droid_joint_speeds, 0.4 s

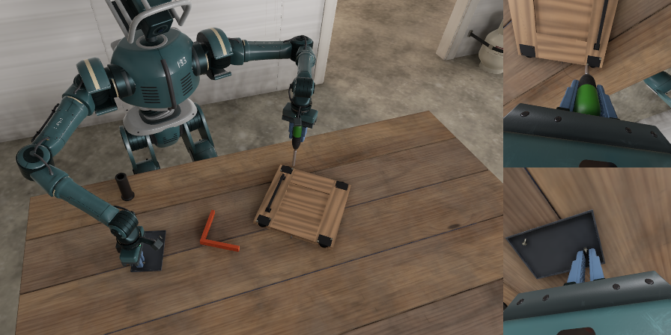R joints 81 47 -103 83 -94 70 -24, 506 -292 776, -1 0 -100, 87 -49 -1, 9. L joints 78 74 -73 112 -90 96 -18, 403 356 942, 1 -1 -100, -82 -57 0, 32. Torso joints 355. Base. Camera 1191 -274 1847, -59 33 -73, 49 87 0

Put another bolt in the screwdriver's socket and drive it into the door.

[-0.01, -0.01, 0.00, -0.01, 0.00, -0.01, 0.00, 1.00, 0.00, 0.00, 0.00, 0.00, 0.00, 0.00, 0.00, 1.00, 0.000, 0.000, 0.000, 0.000]
